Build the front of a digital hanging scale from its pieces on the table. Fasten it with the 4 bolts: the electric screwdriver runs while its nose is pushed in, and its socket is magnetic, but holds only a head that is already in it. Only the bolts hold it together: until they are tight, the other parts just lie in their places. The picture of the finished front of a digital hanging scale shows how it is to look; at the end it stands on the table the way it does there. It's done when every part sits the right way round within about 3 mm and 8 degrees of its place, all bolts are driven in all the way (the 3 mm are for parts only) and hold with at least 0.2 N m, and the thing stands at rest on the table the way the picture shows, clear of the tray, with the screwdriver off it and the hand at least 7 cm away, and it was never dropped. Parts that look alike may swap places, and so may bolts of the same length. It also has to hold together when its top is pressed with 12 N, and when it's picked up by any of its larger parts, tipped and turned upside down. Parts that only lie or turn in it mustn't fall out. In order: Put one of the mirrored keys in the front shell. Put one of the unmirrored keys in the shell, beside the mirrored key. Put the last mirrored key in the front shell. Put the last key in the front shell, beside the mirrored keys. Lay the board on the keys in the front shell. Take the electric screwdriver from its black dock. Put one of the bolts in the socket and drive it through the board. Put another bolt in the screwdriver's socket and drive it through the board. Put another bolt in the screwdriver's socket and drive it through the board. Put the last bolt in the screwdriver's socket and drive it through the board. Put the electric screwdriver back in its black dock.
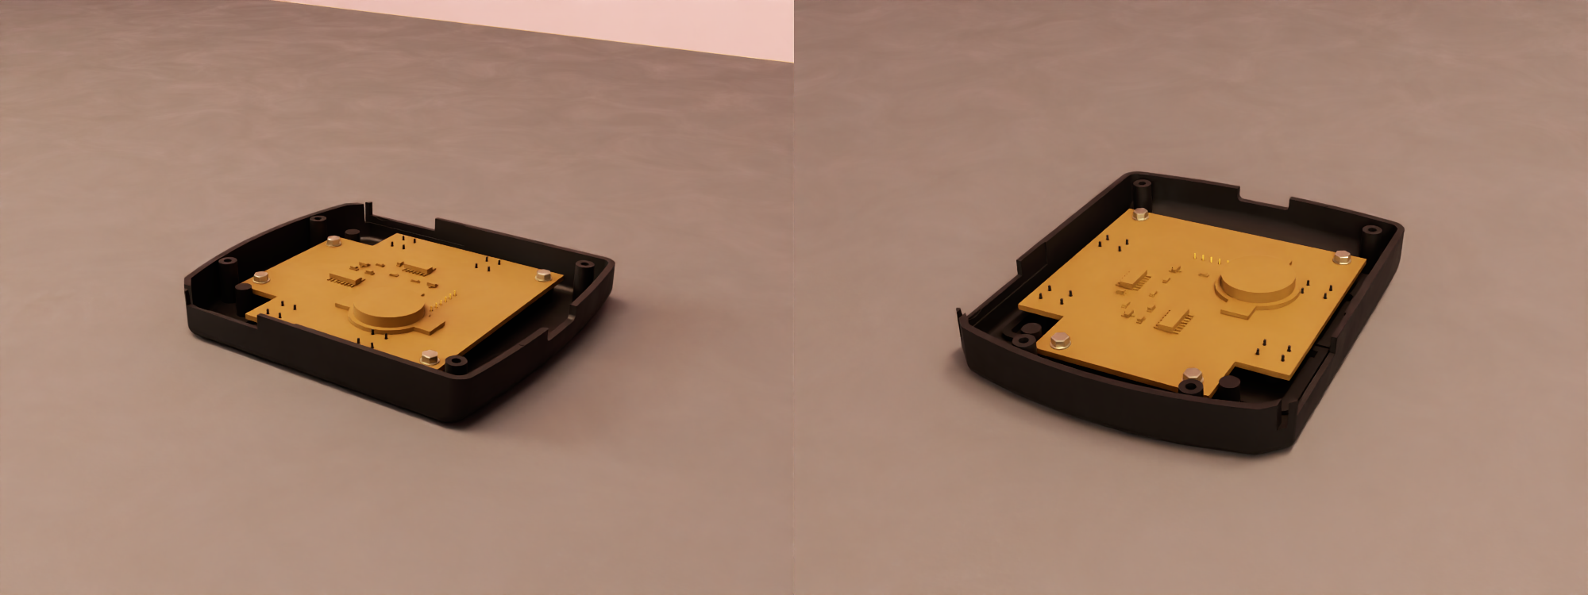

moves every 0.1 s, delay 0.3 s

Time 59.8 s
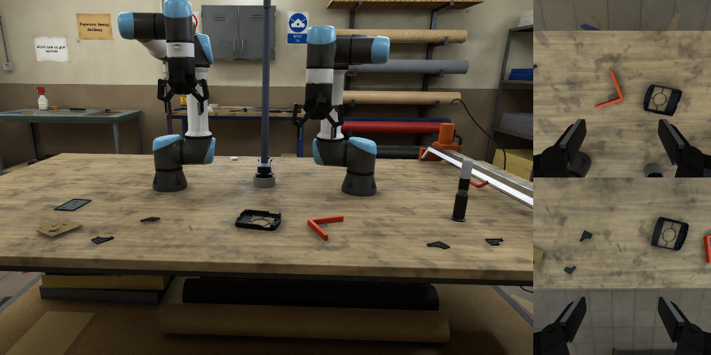C516 R439527520501600501600499497085 L537544513500600500400500503085

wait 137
R498503501500501500500 L503502499
R493513504499503500500 L513507497500498500500
R487524507499505499500 L524514495500497500500
R482535509498507499500 L534521493500496500500
R478542510498508499500 L541525491500495500500
R476544511497509499500 L544525491500495500500
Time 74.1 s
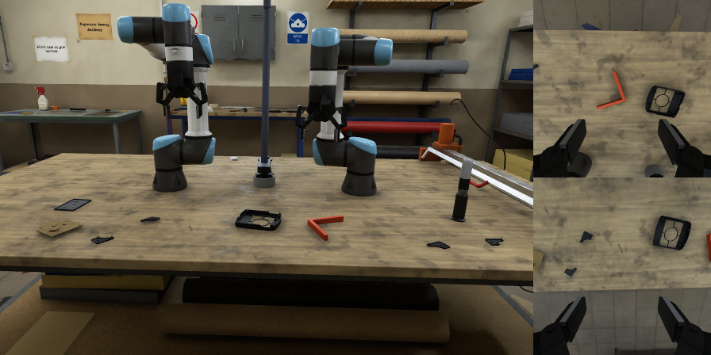C516 R437531521501600500600499494085 L541546512500600500400500501085

R476544511497509499488 L543525491500495500494
R476543511497509499500 L542526490499494499500
R476544512497509499471 L540527490499495499466
R476546513497509499500 L537525490500495499500
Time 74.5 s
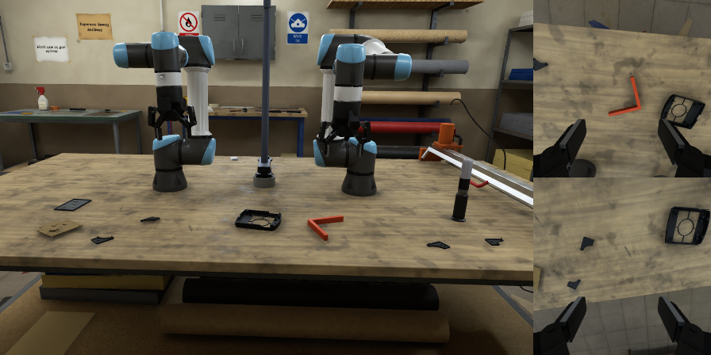C516 R428550525504600497598496481085 L559556509499600501400499494085

R476546513497509500500 L534522491500495499460
R476545513497509500500 L533520492499496499465
R476545512497509500500 L534521492499496499500
R475545512497509500500 L538522491500495499500
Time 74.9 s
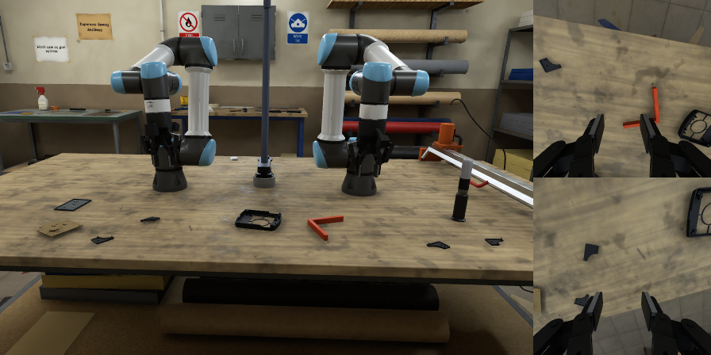C516 R417570530505600493595493469050 L576568505499600501401499486036

R476544511497508500500 L542524491500495500500
R479540510497508500500 L544526490500495500500
R483533508498507500500 L543527490500495499500
R487525506499505500500 L543528490500494499500
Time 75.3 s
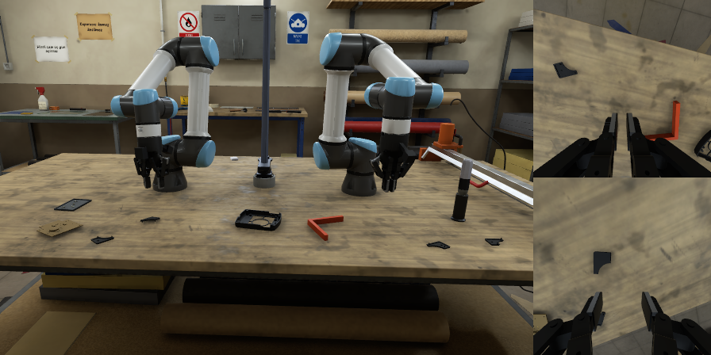C516 R406590535505599489589490456050 L592577501500600500402500479011

R491515504499503501500 L543527490499494499500
R496507502 L543526491499495499500
L541524492499495499500
R500500500500500500500 L537522492500495500500
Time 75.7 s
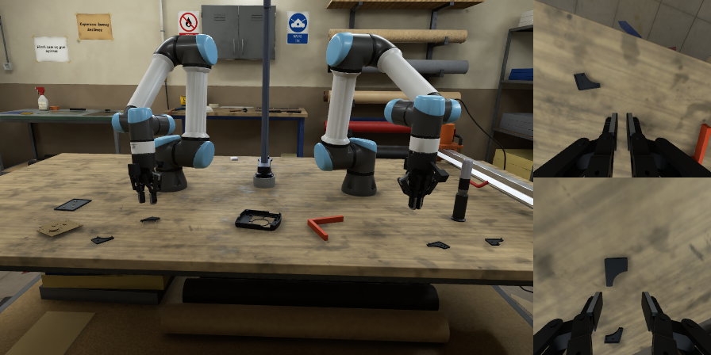C516 R399603538505599486585488449050 L612589497499600501404500471011

L531519493500496500500
L523514495
L514508496499499499500
L507504498
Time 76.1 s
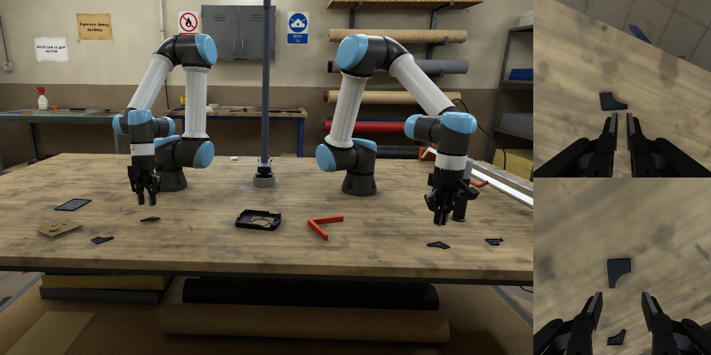C516 R399604538505599486585489448050 L629600494499600501407499464011

L501501500500499499500
L499500500
hold
hold
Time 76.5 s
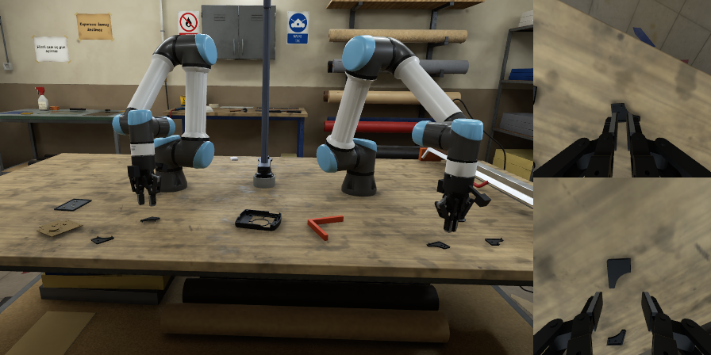C516 R399604538505599486585489448050 L635603493500600500407500462011

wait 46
L500506503500499500500
L499516506500498500500
L498522508500497500500
L497523508500497500500
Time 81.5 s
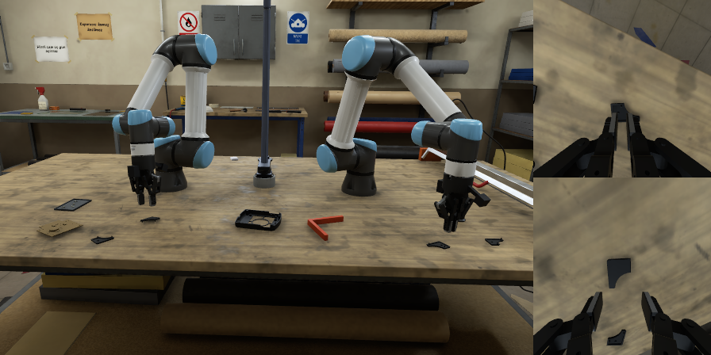C516 R399604538505599486585489448050 L634603493500600500408500462011

L499518505
L500515502
L500510501
L499507501
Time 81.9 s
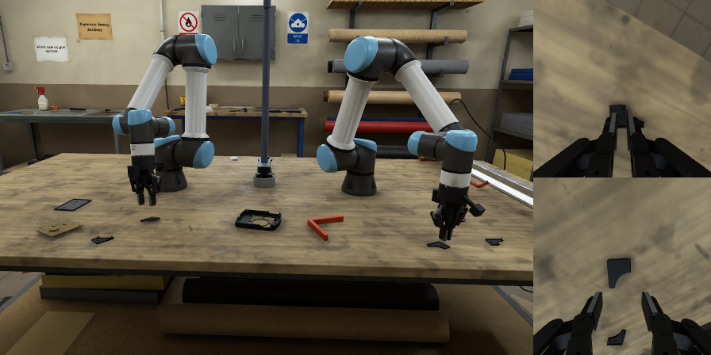C516 R399604538505599486585489448050 L633612496500600500409500458011

L500503500
L500503500
hold
hold
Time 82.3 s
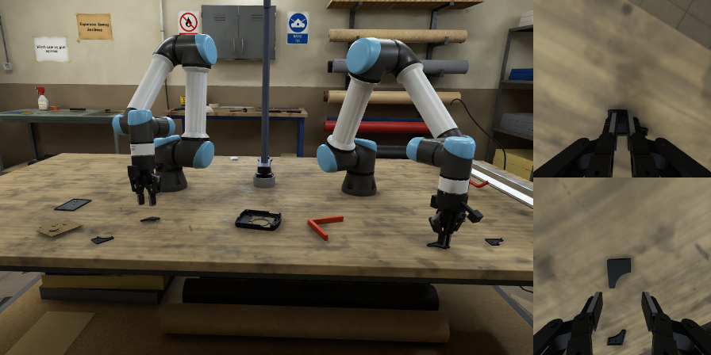C516 R399604538505599486585489448050 L633616497500600500409500458011

L500500500500499500497
hold
hold
hold
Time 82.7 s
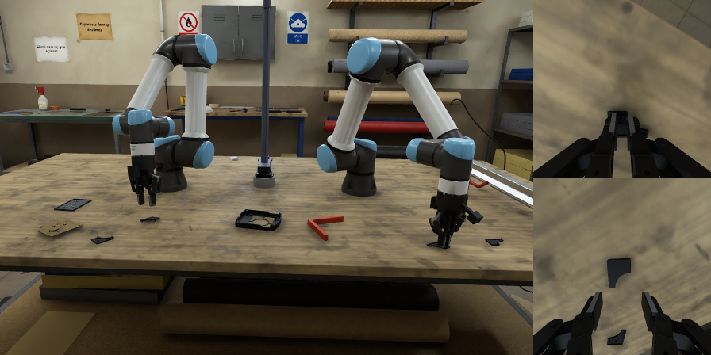C516 R399604538505599486585489448050 L633617497500600500409500458011

L500500500500500500494
hold
hold
hold
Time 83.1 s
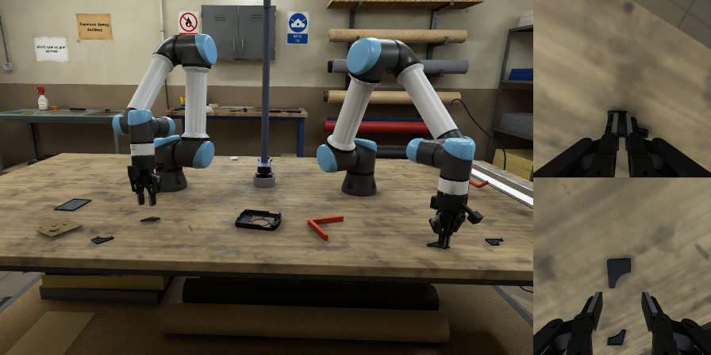C516 R399604538505599486585489448050 L633617497500600500410500457002

L500497500
L500489500
L500482500
L500482500
L500486500
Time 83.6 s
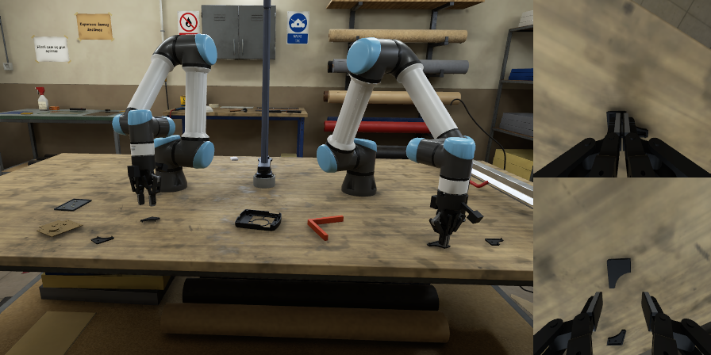C516 R399604538505599486585489448050 L633616497500600500410500457001

L500492499
hold
hold
hold
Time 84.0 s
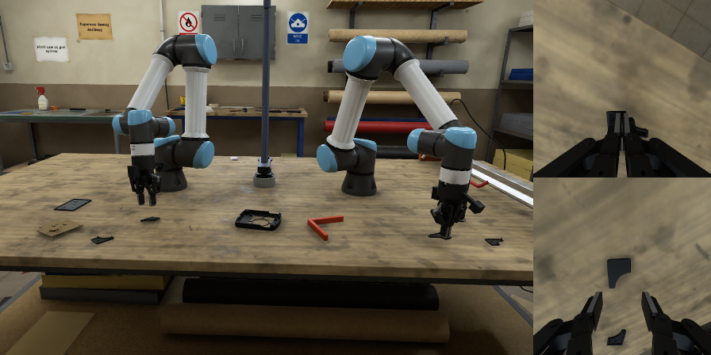C516 R399604538505599486585489448050 L633609496500600500410500457001

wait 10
R502507503500499500500
R504517508500498500500
R506522511500498500500
R506522511500498500500
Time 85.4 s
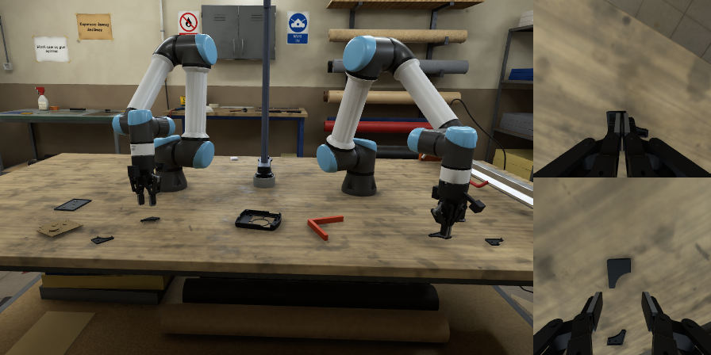C516 R399604538504599485585489449050 L633609496500600500410500457001

R505518507501498501500
R503516503
R501511500
R500506500
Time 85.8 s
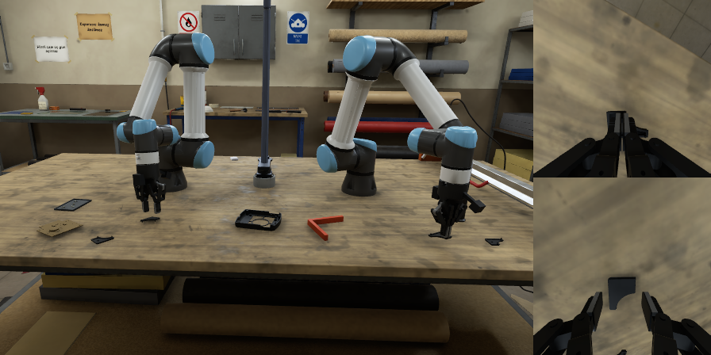C516 R401613543505599486587489451050 L633609496500600500410500457001

R500503500
R500502499
R500502499
hold
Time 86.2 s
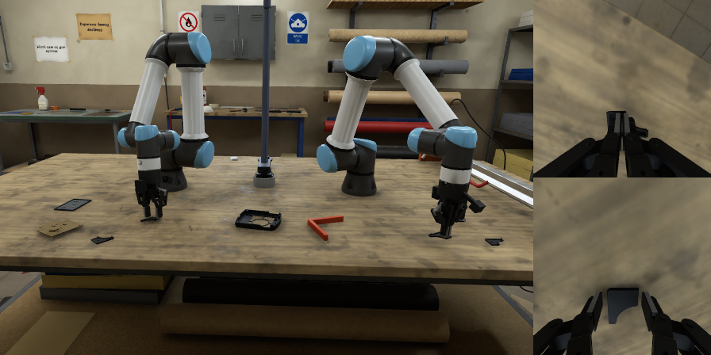C516 R402617543504599487587490452050 L633609496500600500410500457001

hold
R500500500500500500492
hold
hold
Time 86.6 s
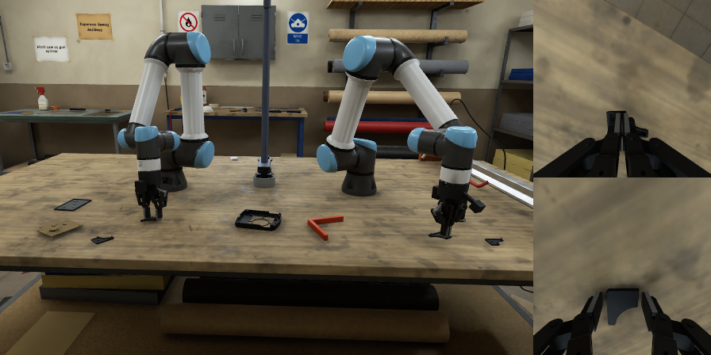C516 R402618543504599487587490452050 L633609496500600500410500457001

hold
hold
R500501500499500500489
hold
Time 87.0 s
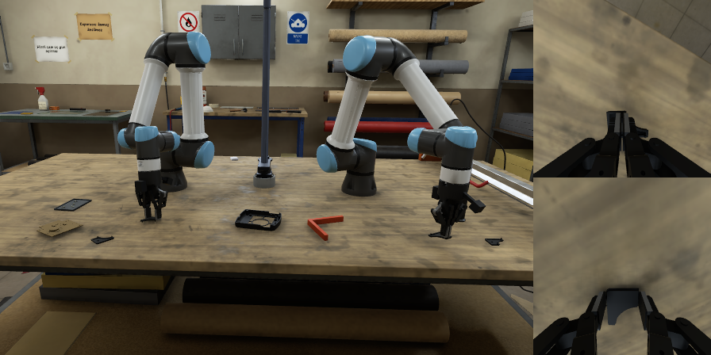C516 R402618543504599487587490452042 L633609496500600500410500457001

R500501500500500499500
hold
hold
R500495500500500500490
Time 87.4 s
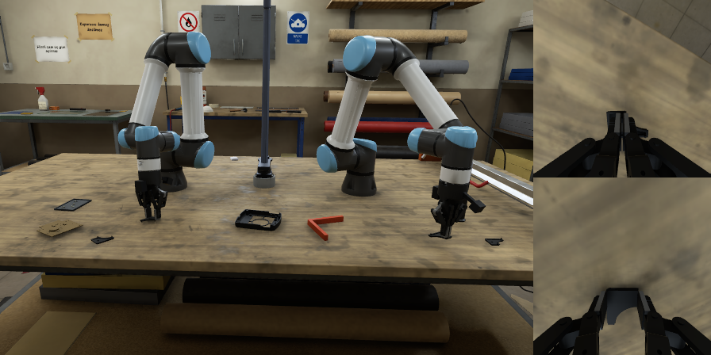C516 R401617543504599486587490452037 L633609496500600500410500457001

R500486501
R500482500
R500484500
R500490500
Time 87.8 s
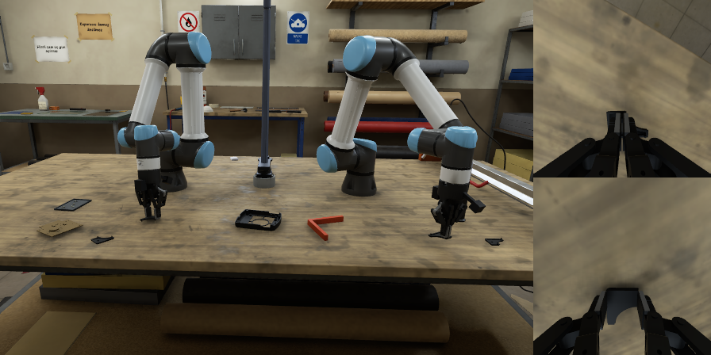C516 R401616543505599486587489452037 L633609496500600500410500457001

hold
hold
hold
hold
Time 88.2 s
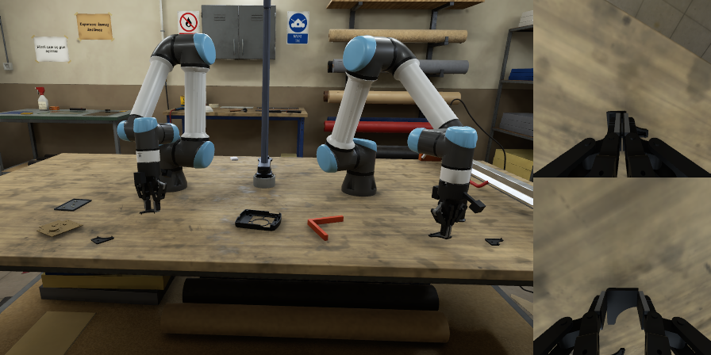C516 R401610543505599486587489452037 L633609496500600500410500457001

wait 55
L495500501500503500500
L484499501500508501500
L471498501500514501500
L459498502500520501500
L452499502500523502500
L450499503500524502500
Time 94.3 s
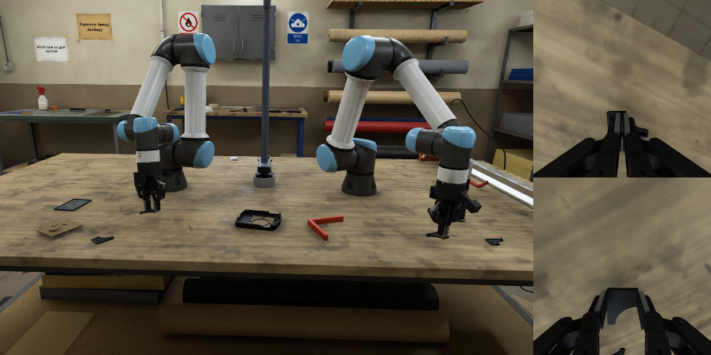C516 R401610543505599486587489452037 L630609496499600500407499463001

L449498503500526502500
L449496503500526503500
L450496502501525503500
L450496502500525503500
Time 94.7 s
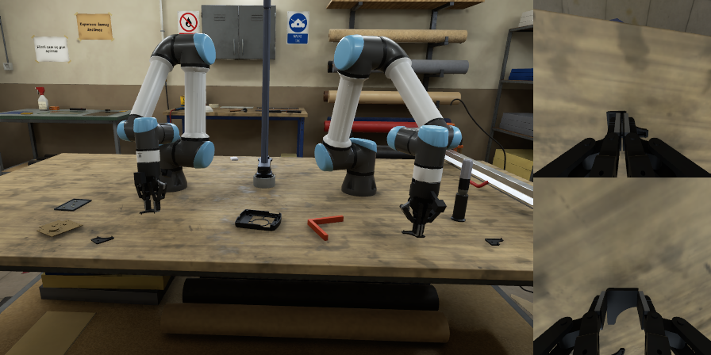C516 R402610543505599486587489452037 L610608497498600501400498495001

L449497503500526503500
L450497504500525503500
L450497504500525503500
L450498504500525503500
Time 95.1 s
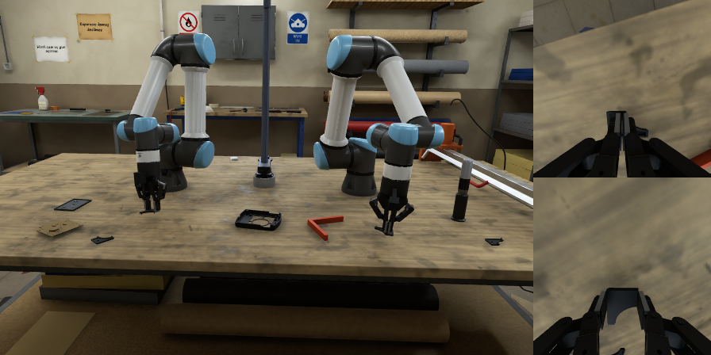C516 R402610543505599486587489452037 L588607498495600502406495534001

L449498504500525502500
L451498504500525502500
L451497503500525503500
L450497504500525504500
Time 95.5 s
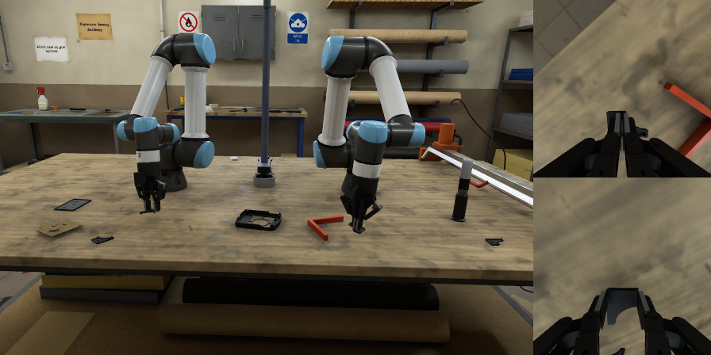C516 R401610543505599486587489452037 L565605499493600505427492568001

L449496504500525504500
L449496504500525503500
L451498504500524503500
L450498504500524503500
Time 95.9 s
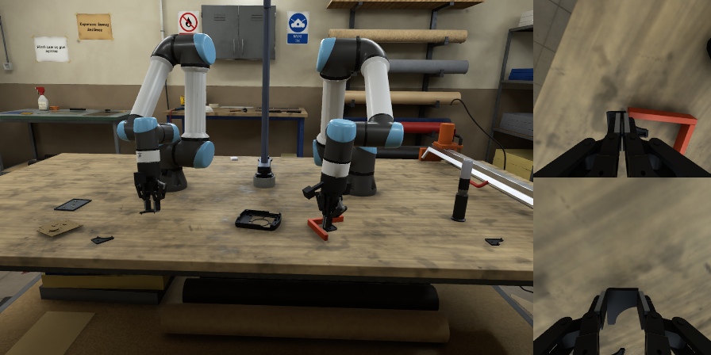C516 R402610543505599486587489452037 L543604500492599507458490590001

L452498503500524504500
L457498503500522503500
L465498503500517503500
L475499501500512502500
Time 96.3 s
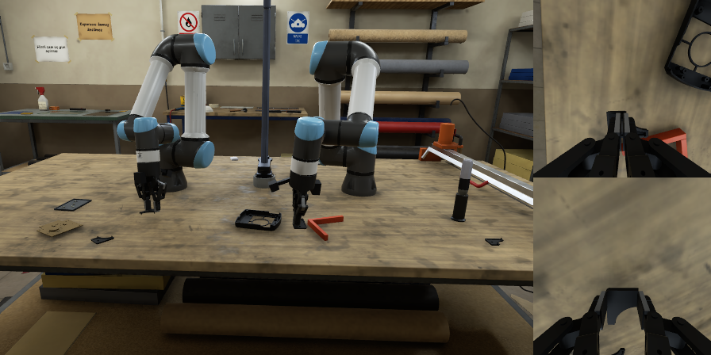C516 R402610543505599486587489452037 L521603502492599511495489599001

L484500500500508502500
hold
L499499500
hold
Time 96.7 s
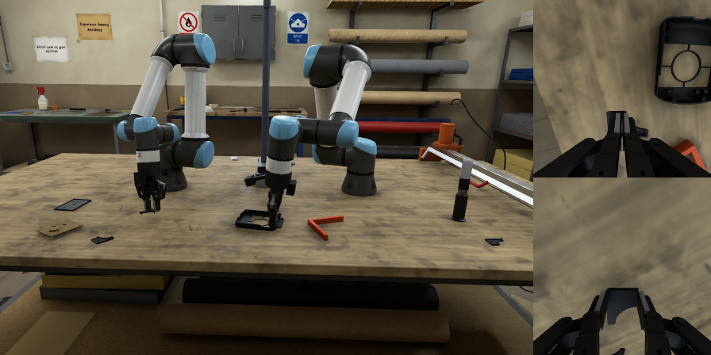C516 R402610543505599486587489452037 L505602502492599513523489597001

hold
hold
hold
hold
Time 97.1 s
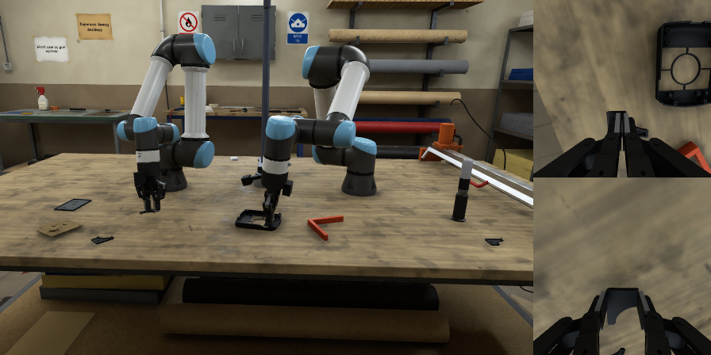C516 R401610543505599486587489452037 L503602502491599513525490596001

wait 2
L498501505
L495504517
L492506529
L490508538
L490509542500501500500
L491508540
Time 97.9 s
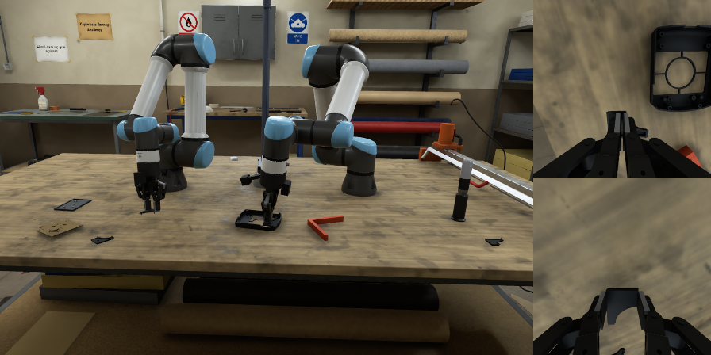C516 R402610543505599486587489452037 L502603506491599513525489596001

L492509534
L495511521
L498513511
L500514504
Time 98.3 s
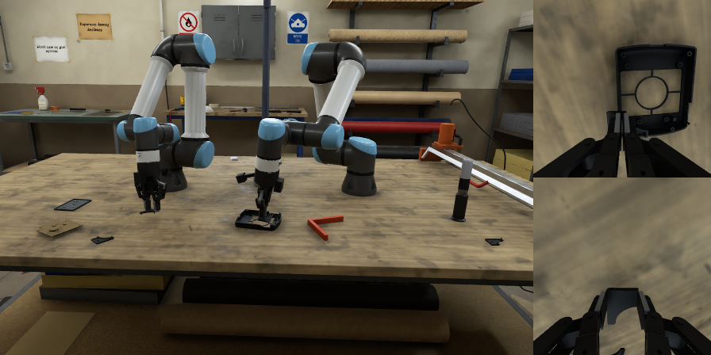C516 R401610543505599486587489452037 L497607525491599513526490596001

L500513501
L500509500
L501505500
L501503500
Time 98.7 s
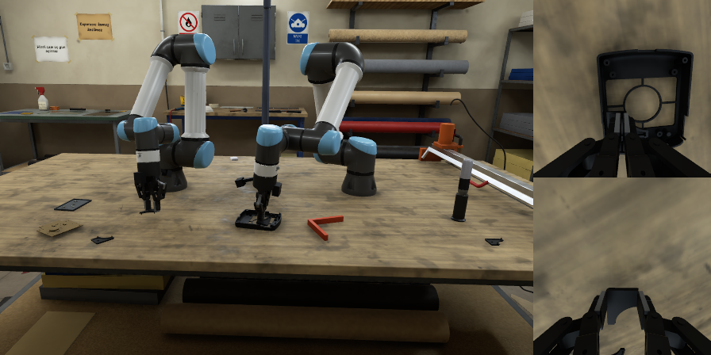C516 R402610543505599486587489452037 L496613529491599513526489596001

L500502500
L500502500
L500502500
hold
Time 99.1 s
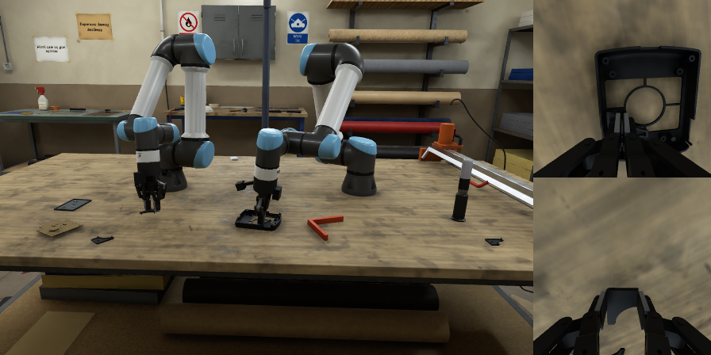C516 R401610543505599486587489452037 L496615529491599513526490596001

L500501500
L501500499
L501500498
L501500498
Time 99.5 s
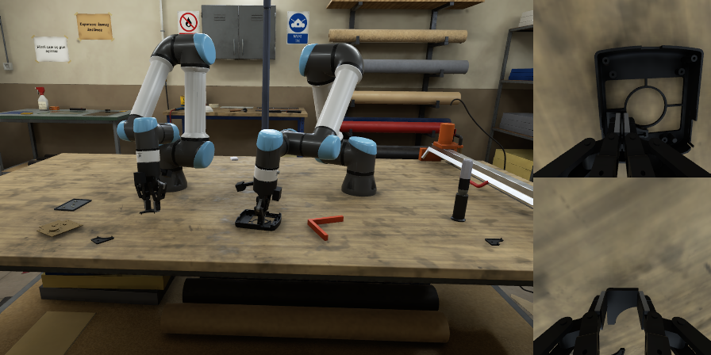C516 R402610543505599486587489452037 L496616529491599513526490596001

L501501499499500499500
L501501499496500498500
L500501500495500497500
L500502501495500497500
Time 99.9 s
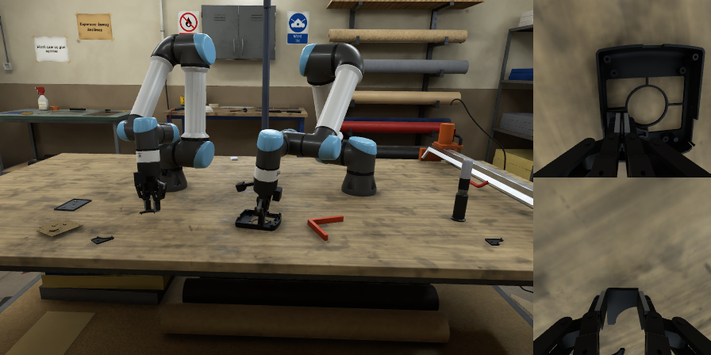C516 R401610543505599486587489452037 L497616529491599513526490596001

L499502501494500497500
L499502500494500497500
L500502500496500497500
L500501501
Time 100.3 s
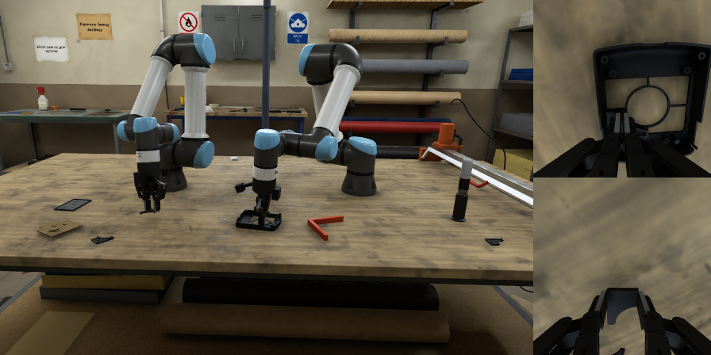C516 R402610543505599486587489452037 L497616529495600506526495596001

hold
L500500500500500500500
L500500500
hold
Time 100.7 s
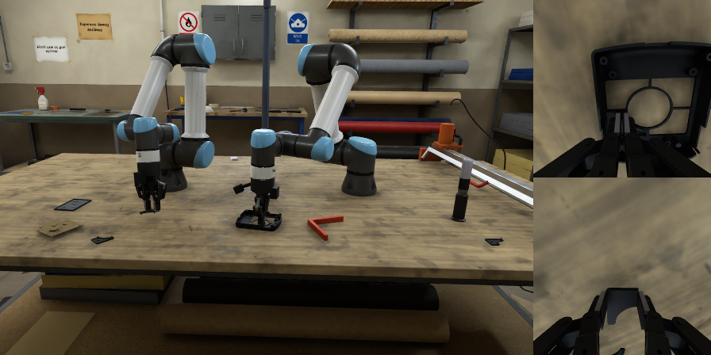C516 R401610543505599486587489452037 L497617529499600501526499597001

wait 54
R505498500503499498500 L500500500500500500514
R514493500509498493500 L500500500500500500504
R524487501517496487500 L500498500
R533482503524495482500 L500494501
R539478503528496479500 L500488501
R540476502530497478500 L500481500
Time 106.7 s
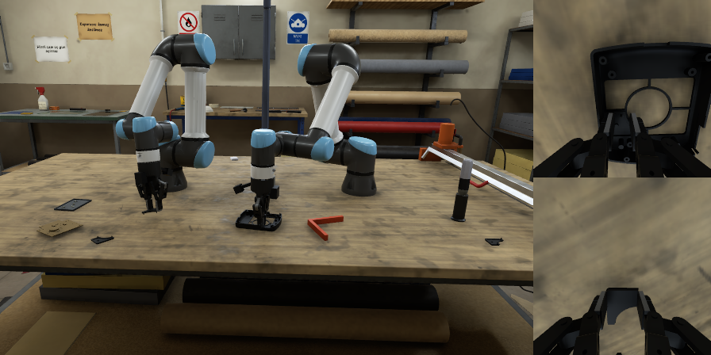C516 R404609543509599492587488452037 L497617529499600501526499597018

R540476502532498478500 L499477502497501502500
R541475503533500480500 L498479508492501506500
R541474503533501481500 L497479515486502511500
R540474502534503482500 L496474521480503516500
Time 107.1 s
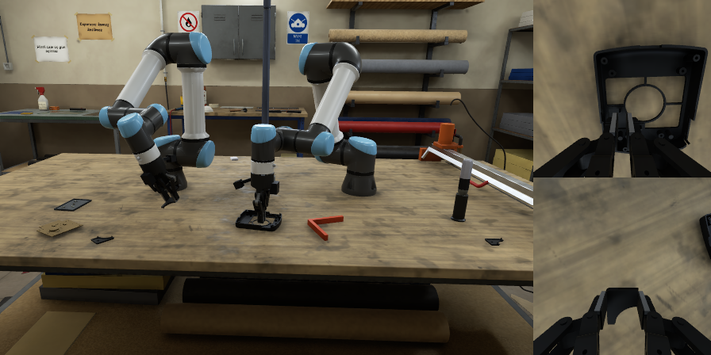C516 R420600544534589531586483452037 L497612529499600501526500597010

R541475500535504484500 L494468526477504519500
R542476499536505486500 L492464528475504521500
R541476499537507488500 L491463528475504521504
R540475499537508490500 L490464528475504522500
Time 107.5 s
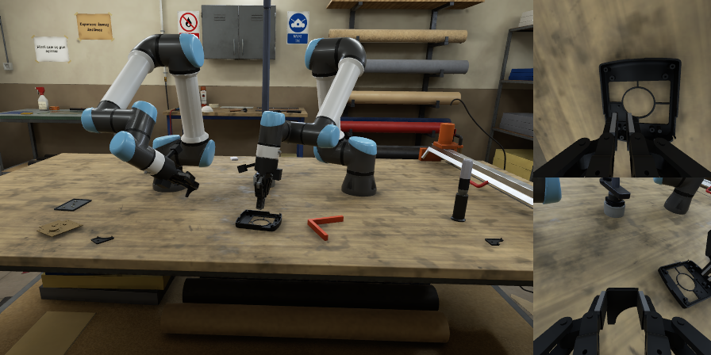C516 R438589546554554565581487443037 L495601535483597481527523594010

R538475499535508493500 L490464527475505522496
R535478498532507496500 L489464526476505522500
R528483497526506498500 L491465524478505522500
R520488498519504498500 L496470522479505520500
